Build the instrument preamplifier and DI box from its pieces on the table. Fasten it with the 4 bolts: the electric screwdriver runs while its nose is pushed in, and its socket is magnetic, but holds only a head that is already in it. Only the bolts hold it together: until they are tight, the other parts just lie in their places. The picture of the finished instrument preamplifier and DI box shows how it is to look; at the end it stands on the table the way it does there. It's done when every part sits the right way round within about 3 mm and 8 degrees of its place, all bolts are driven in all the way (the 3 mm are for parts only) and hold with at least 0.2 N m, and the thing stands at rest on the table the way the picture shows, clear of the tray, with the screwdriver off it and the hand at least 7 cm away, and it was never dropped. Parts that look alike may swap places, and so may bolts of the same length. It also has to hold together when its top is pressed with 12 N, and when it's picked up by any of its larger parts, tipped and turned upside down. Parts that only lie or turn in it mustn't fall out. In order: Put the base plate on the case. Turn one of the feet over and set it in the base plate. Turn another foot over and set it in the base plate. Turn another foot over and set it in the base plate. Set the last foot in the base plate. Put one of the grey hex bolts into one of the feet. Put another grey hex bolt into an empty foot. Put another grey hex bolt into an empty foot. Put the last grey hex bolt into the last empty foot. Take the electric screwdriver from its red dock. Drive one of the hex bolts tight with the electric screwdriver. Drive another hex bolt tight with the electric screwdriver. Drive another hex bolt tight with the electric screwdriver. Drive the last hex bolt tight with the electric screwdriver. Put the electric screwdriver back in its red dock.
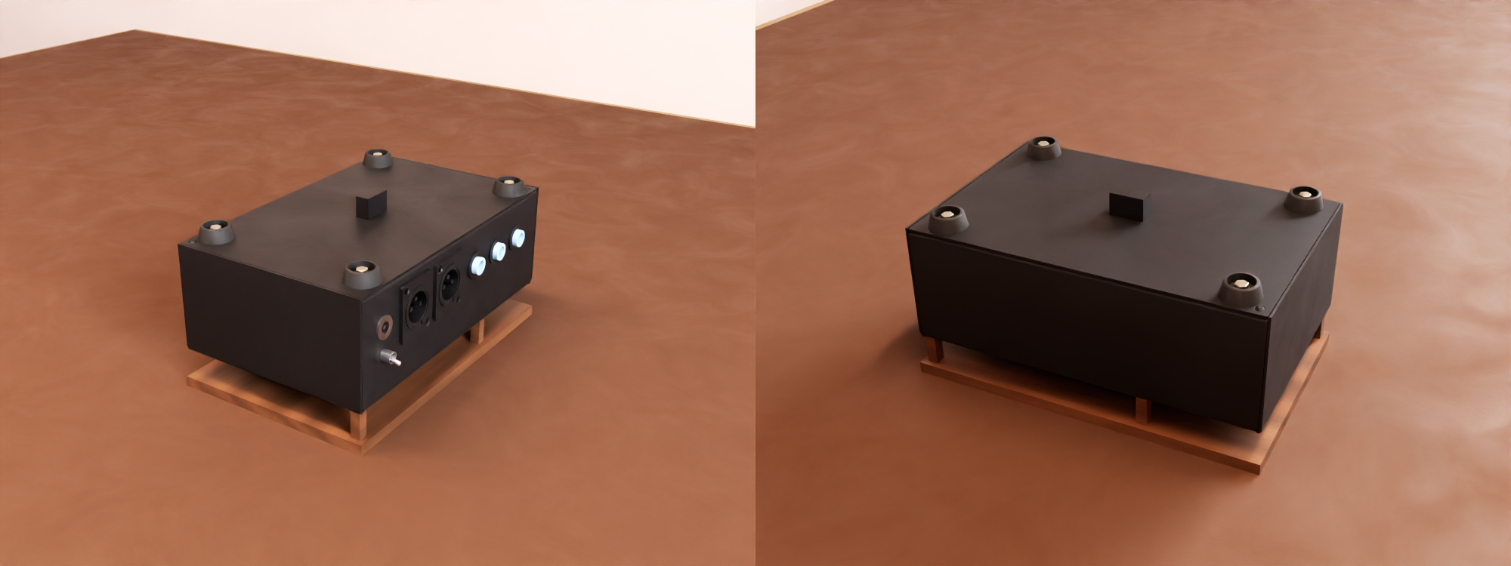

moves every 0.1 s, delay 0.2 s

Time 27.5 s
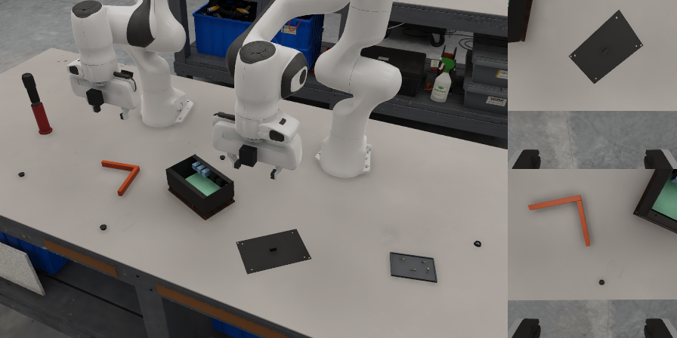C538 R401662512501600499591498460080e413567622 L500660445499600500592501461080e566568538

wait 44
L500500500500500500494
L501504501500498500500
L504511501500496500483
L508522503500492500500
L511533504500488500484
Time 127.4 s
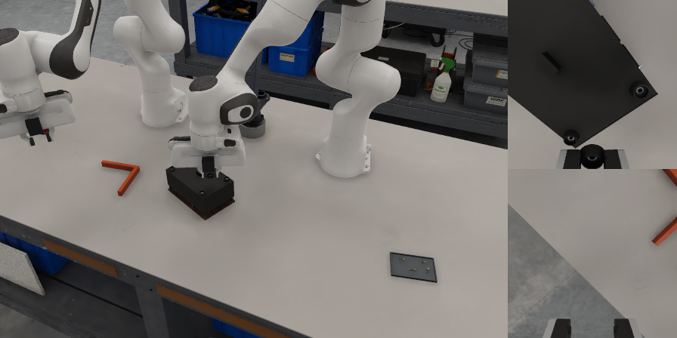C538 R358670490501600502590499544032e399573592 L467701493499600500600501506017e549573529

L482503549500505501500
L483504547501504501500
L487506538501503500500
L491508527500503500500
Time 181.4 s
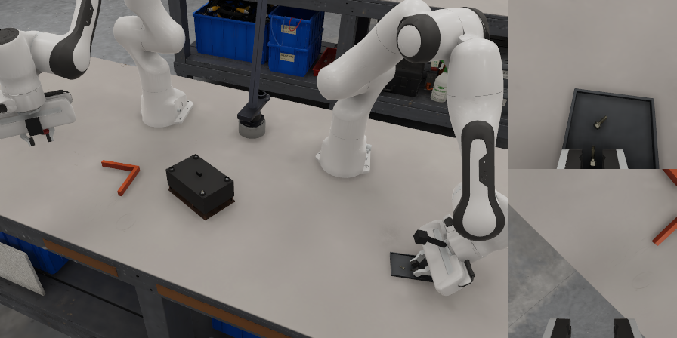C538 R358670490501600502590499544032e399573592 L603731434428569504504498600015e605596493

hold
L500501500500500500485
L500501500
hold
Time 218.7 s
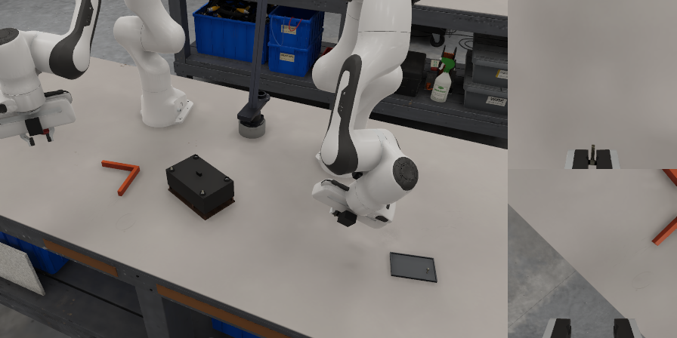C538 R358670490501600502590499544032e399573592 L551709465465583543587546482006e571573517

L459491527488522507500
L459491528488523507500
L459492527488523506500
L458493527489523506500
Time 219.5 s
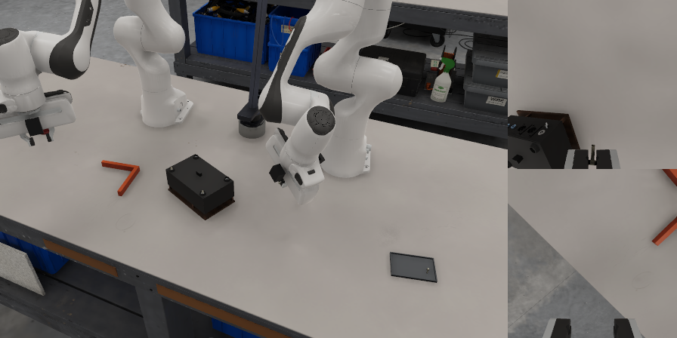C538 R358670490501600502590499544032e399573592 L515701488475591532543540419006e567568541

L458497527490524504500
L458498527491525504500
L458499527491525503500
L458500527492525503500
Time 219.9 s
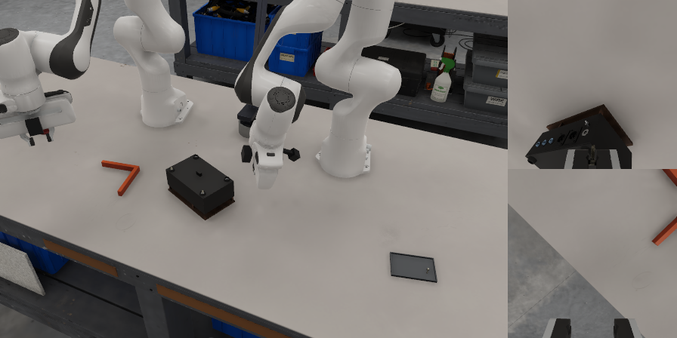C538 R358670490501600502590499544032e399573592 L497700499481595526508527404006e565568546

L457500528492525503500
L457502527492525502500
L457503527492525501500
L457503527493525501500
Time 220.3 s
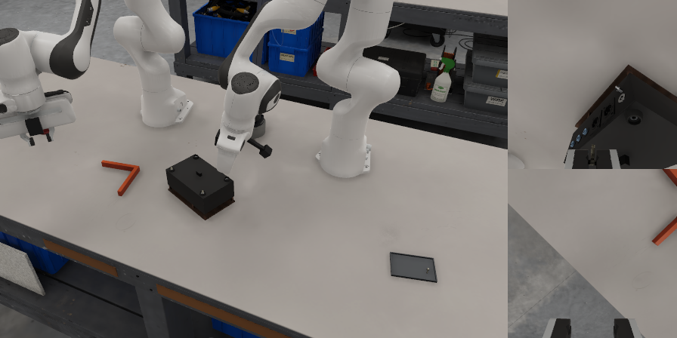C538 R358670490501600502590499544032e399572592 L479700511487597520471515405006e560568544

L459504525494525501500
L462505523494523501500
L469507518495518501500
L478509513497512501500
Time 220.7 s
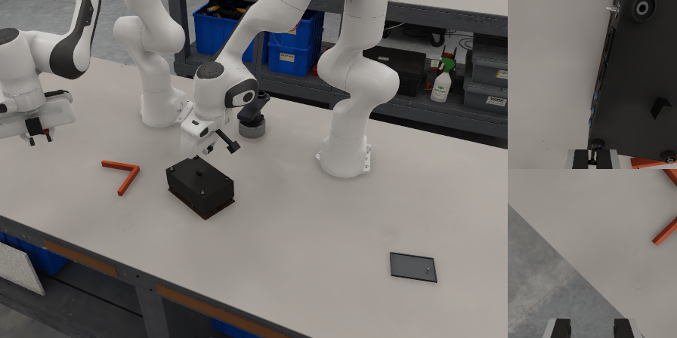C538 R358670490501600502590499544032e399572592 L462701523493599513438506422006e550571538

L488511505499506501500
L496510501
L499508499
L500505500500500500500
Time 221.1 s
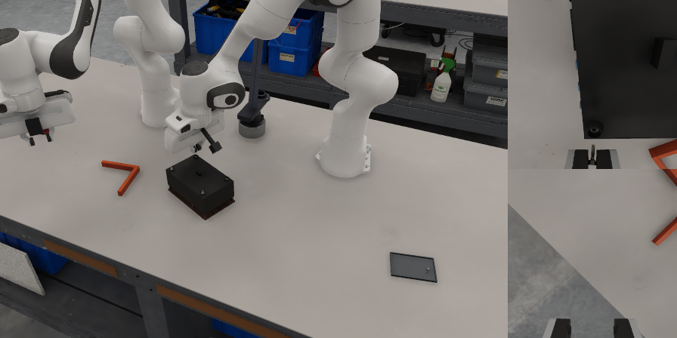C538 R358670490501600502590499544032e399572592 L454705528494599510426502432006e543575533

L500503499
hold
hold
hold
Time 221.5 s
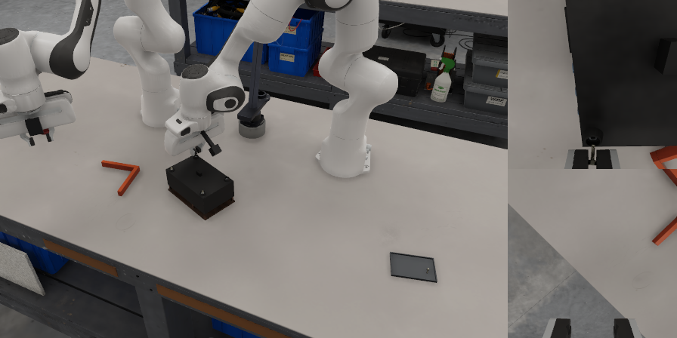C538 R358670490501600502590499544032e399572592 L454707528493599510426502432006e541576531

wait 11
L501502500
L501505501
L500506501
L499504502499501501500
L499503501501501502500
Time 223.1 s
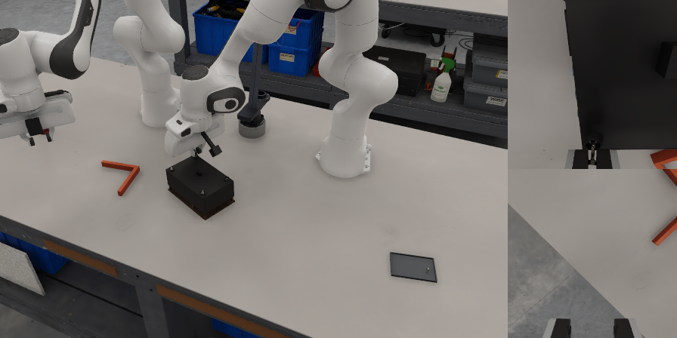C538 R358670490501600502590499544032e399573592 L454708528494599510426502432006e540576531

L499502501504500503500
L500502500508499506500
L500502500511500509500
L501501499513500510500
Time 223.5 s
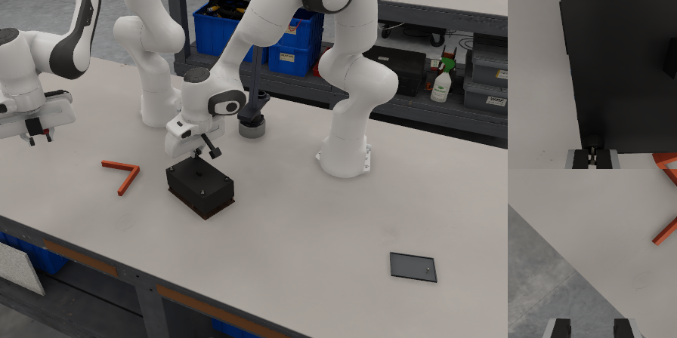C538 R358670490501600502590499544032e399572592 L454709528491599512426502433006e539577529

L501501499513500510500
L500500499512500509500
L500501499511500508500e509510469
L500500499508500506500
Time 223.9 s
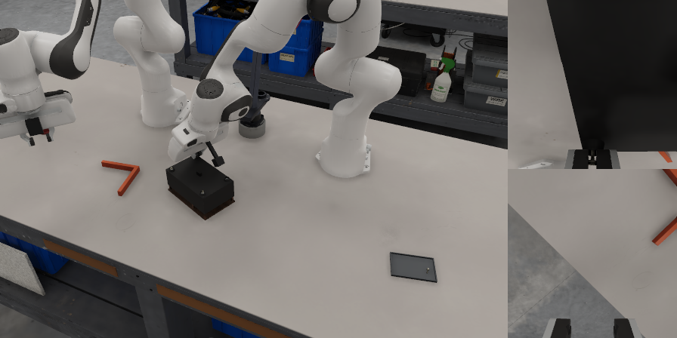C538 R358670490501600502590499544032e399572592 L454709528478593528426502433006e542578520

L500500500
hold
hold
hold
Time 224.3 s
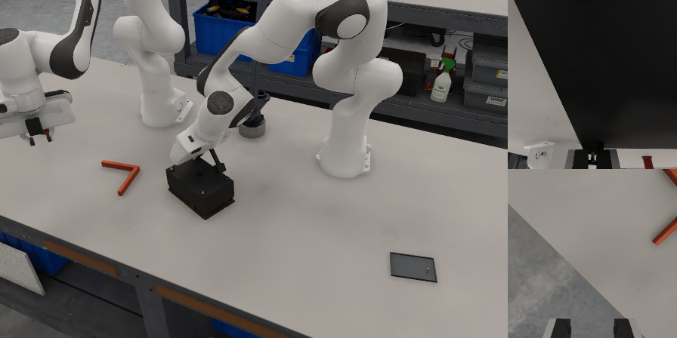C538 R358670490501600502590499544032e399572592 L454709528470587538425503434006e545581511

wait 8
L500500500500500500515
L500500500500500500509
hold
hold
hold
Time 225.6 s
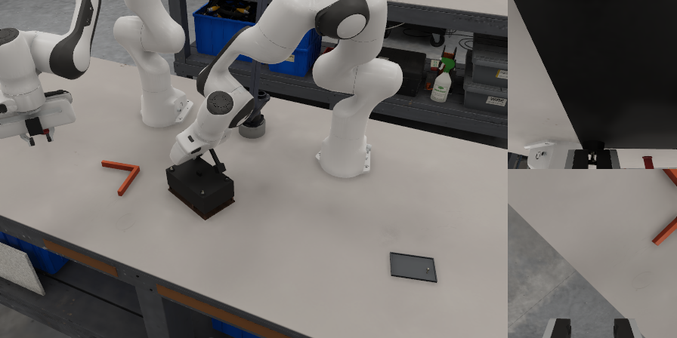C538 R358670490501600502590499544032e399573592 L454709528470588538425503434011e545581511

hold
hold
hold
hold
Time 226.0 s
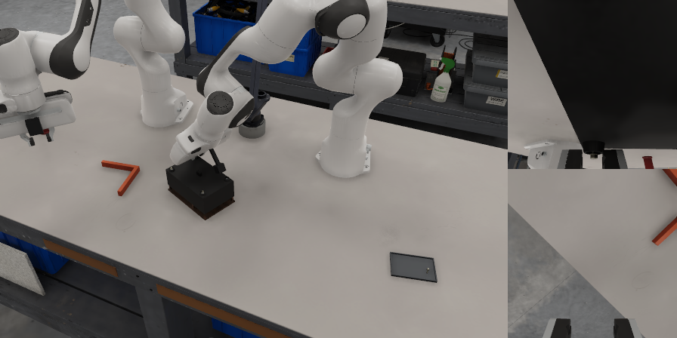C538 R358670490501600502590499544032e399573592 L454709528470588538425503434015e545581511

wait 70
L500495499
L501488497
L505484486499499499500
L510486470499498498504
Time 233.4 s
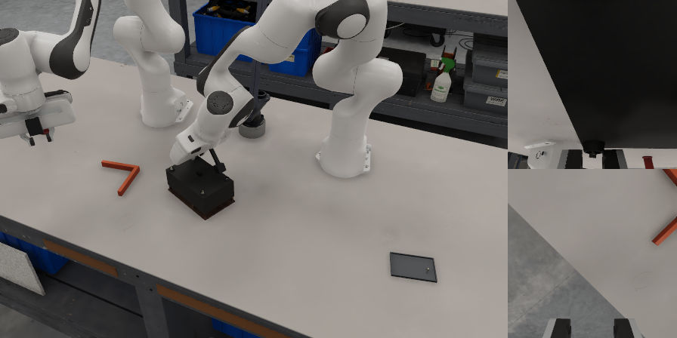C538 R358670490501600502590499544032e399573592 L454709528470587538425503434015e545581511

L514490457498498497500
L517493451498498497500
L519495450498498497500
L521496449498498497500
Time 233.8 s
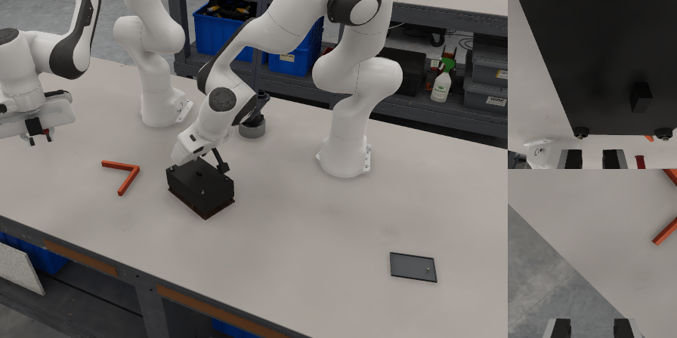C538 R358670490501600502590499544032e399573592 L458703517471589536427504432019e551576517

L523496451498498496500
L525497452497498496500
L526498454497498497500
L528499454497498497500
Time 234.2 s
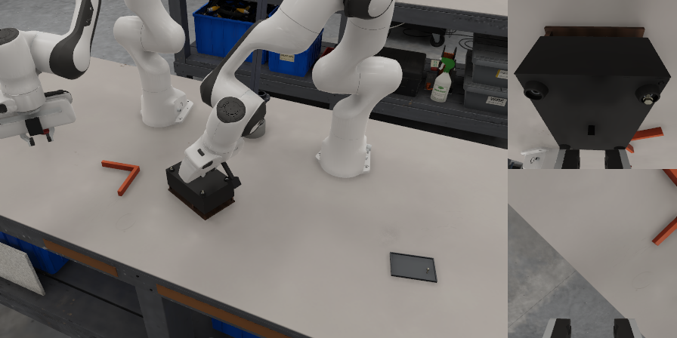C538 R358670490501600502590499544032e399573592 L467701496475591532429505430019e555575518

L531500455497498497500
L534500457498498497500
L536500459498498497500
L537501461497498497504
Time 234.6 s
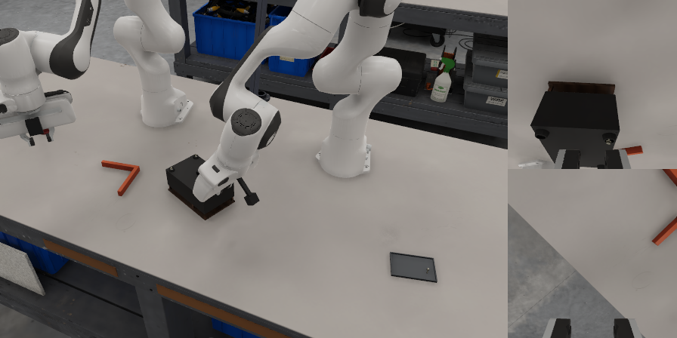C538 R358670490501600502590499544032e399573592 L479701476478593528431505428019e559574516

L538502464497498497500
L540503465497497497500
L542503467497497497500
L543504469497498497500
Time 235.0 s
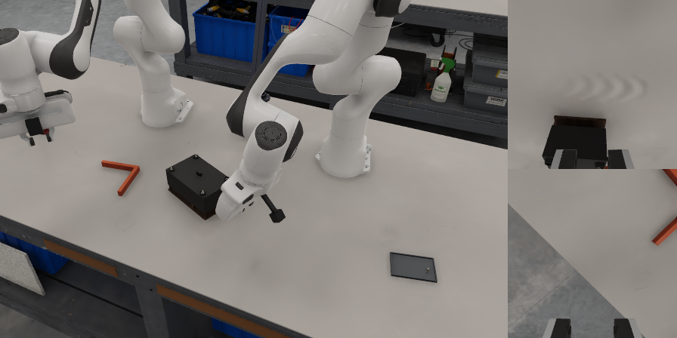C538 R358670490501600502590499544032e399572592 L495701460481595524433506426023e563575514

L544505471497498496500
L547506474497498496500
L548506476497498497503
L549506478497498497500
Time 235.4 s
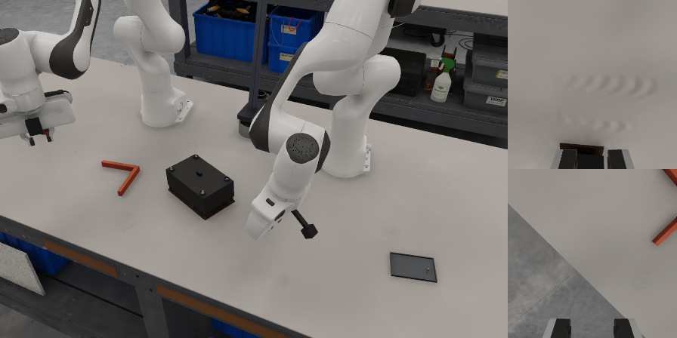C538 R358670490501600502590499544032e399572592 L513703446485597520436505424023e567575512

L550507481497497497500
L551508483497497497495
L551509486497498497500
L551509488497498497500
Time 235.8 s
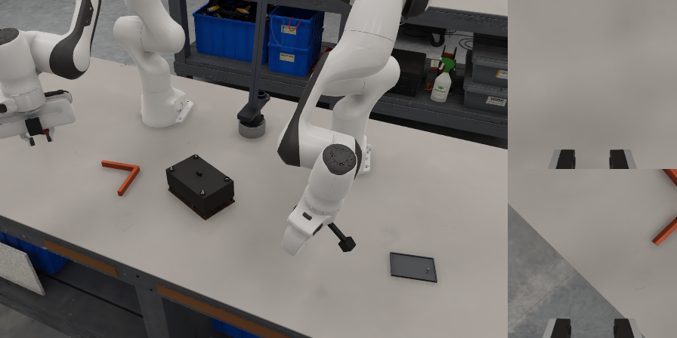C538 R358670490501600502590499544032e399572592 L534705437488598515438505422026e572576510

L552510491497498497500
L553511493497498497500
L553512495497497497500
L553512497497497497500
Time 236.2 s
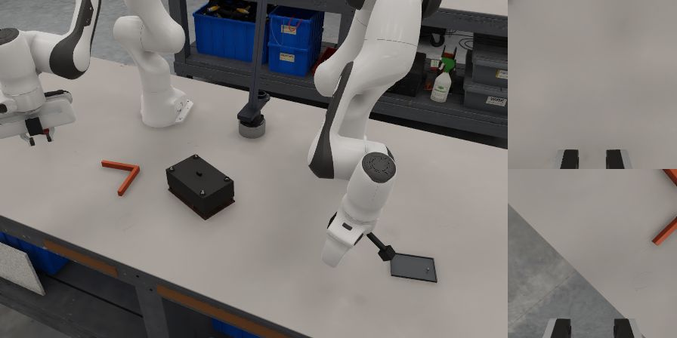C538 R358670490501600502590499544032e399572592 L556709431492599511441504420021e578577508

L552513501497498497500
L552513504497498497500
L552514507497498497500
L551515508497497497500
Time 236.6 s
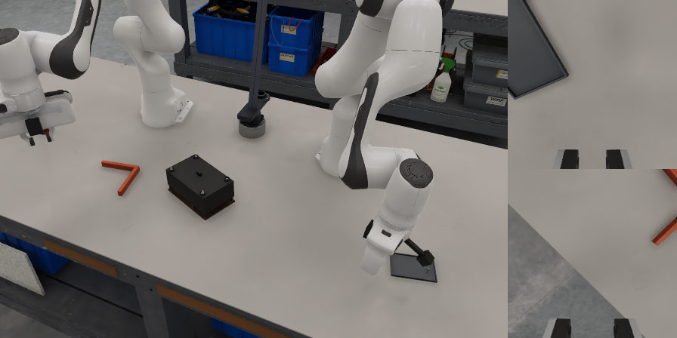C538 R358670490501600502590499544032e399572592 L579715430495600507443503418021e584579506

L548515509497497497500
L543514507497498498500
L533515506498499498500
L521516503
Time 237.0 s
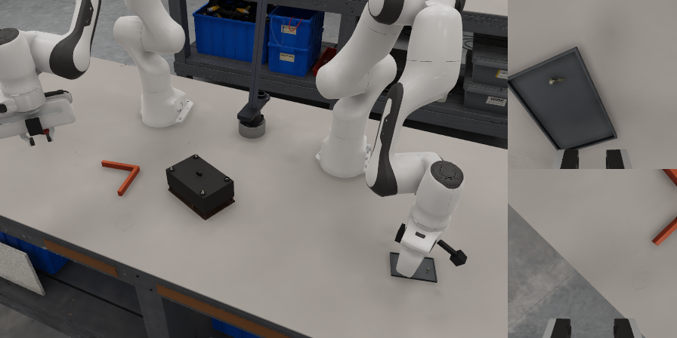C538 R358670490501600502590499544032e399572592 L600721433499600502446501416021e591581504

L509514502
L503511501
L500507500
L499506500
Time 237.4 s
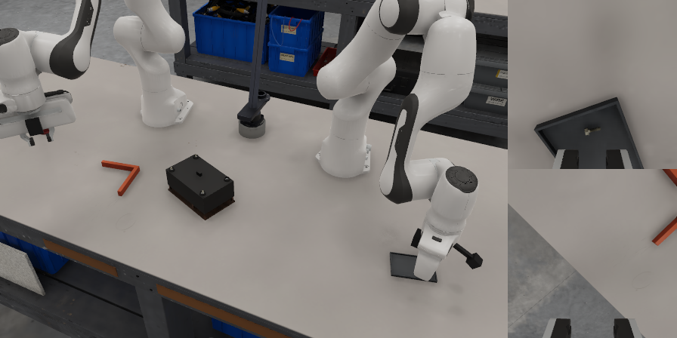C538 R358670490501600502590499544032e399572592 L610727435500600501447501415021e596585501

L499503499
hold
hold
hold
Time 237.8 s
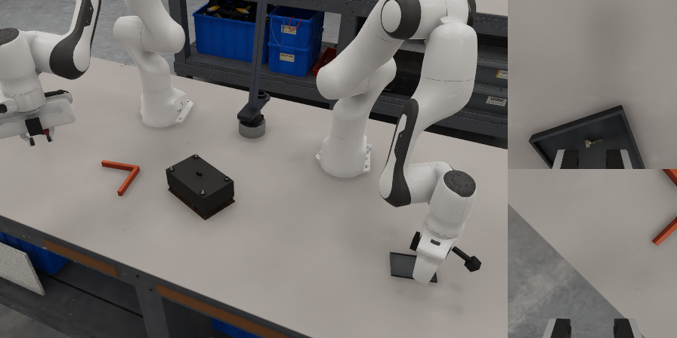C538 R358670490501600502590499544032e399573592 L610730435500600501447501415021e596586499

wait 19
L501502500500502500500
L501503500500504500500
L500504500500504500500
L500503500499503500500
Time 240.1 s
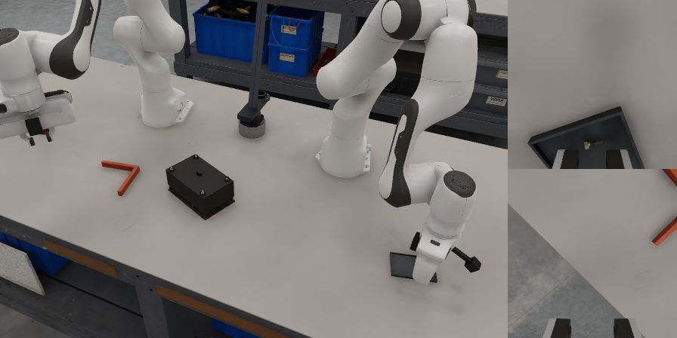C538 R358670490501600502590499544032e399573592 L611730435500600501446501416021e597587499

L500503500500502500500
L500502500
L500502500
hold
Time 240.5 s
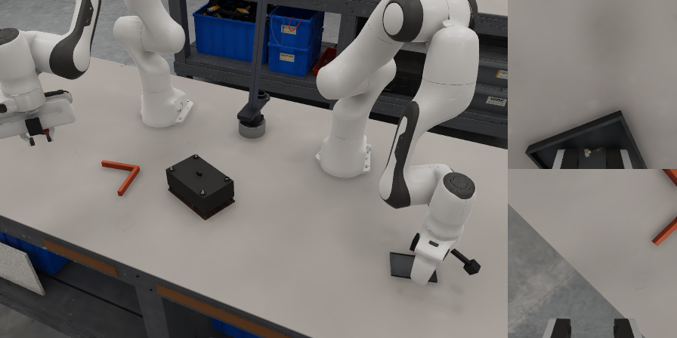C538 R358670490501600502590499544032e399573592 L611732435500600500442501418021e597588498

L500501500
L500500500500500500479
hold
L500500500
hold
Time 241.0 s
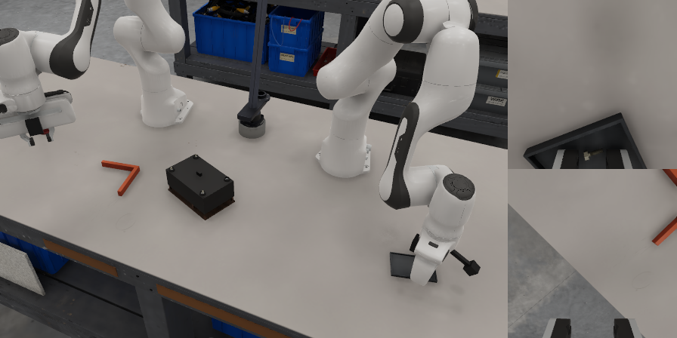C538 R358670490501600502590499544032e399573592 L611732435500600501442501418021e598588498

hold
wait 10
L500497500500499500500
L499492500500496500500
L499488500500490500500
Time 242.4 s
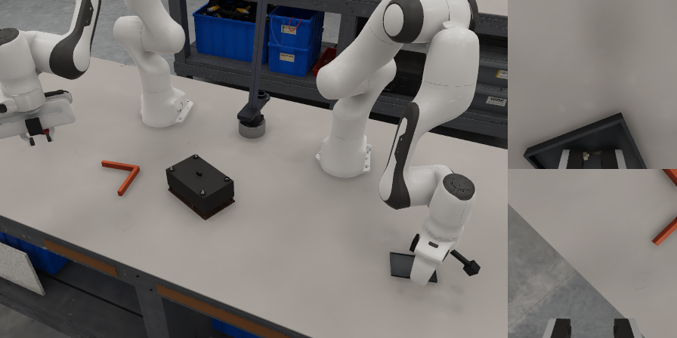C538 R358670490501600502590499544032e399573592 L611732435500600501442501418013e598588498

L499491500500482500500
L499495500500477500500
L499499501500474500500
L499499501500474499500
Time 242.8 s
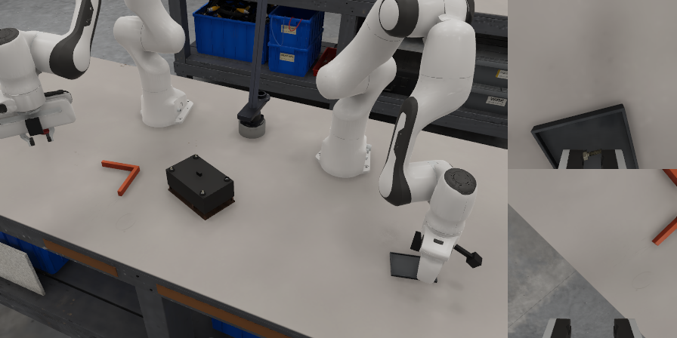C538 R358670490501600502590499544032e399573592 L610728435500600500459500409013e595585500

L499500501500475499500
L499499500500475500500
L499500500500474500500
L499499500500474500500
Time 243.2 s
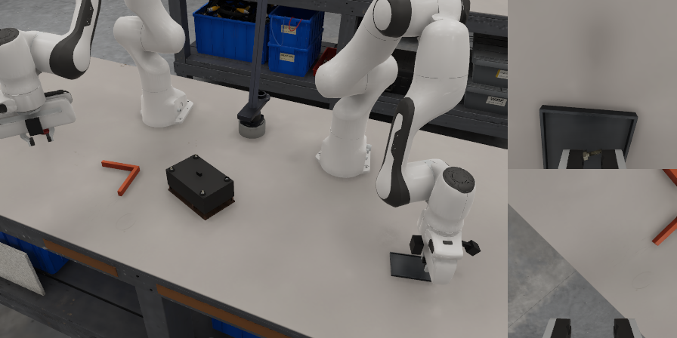C538 R358670490501600502590499544032e399572592 L610728435500600500497500400013e592585499

L499500501500474499500
L499500501500474499500
L498500500501475500500
L499500500500475500500
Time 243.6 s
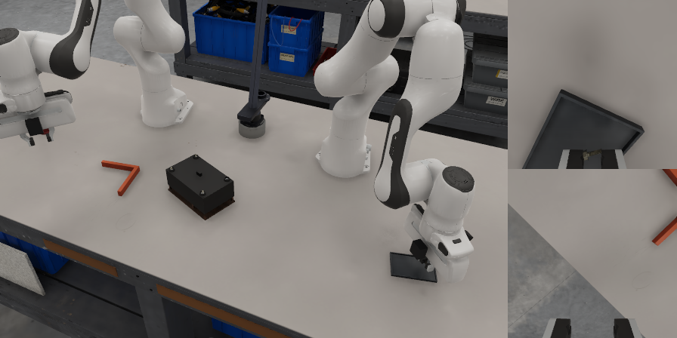C538 R358670490501600502590499544032e399572592 L609728435500600500536500407013e589585499

L499500500500474500500
L498500500500474500500
L499500500501474500500
L499500501500475499500
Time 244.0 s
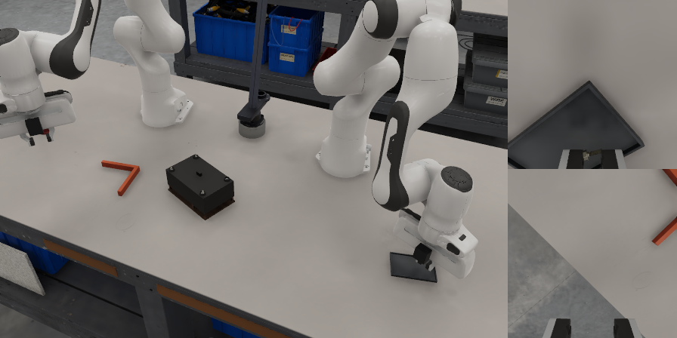C538 R358670490501600502590499544032e399572592 L609728435500600500569501428013e586585498

L499500501500475499500
L499500501500474500500
L499500500501474500500
L499501500500474500500
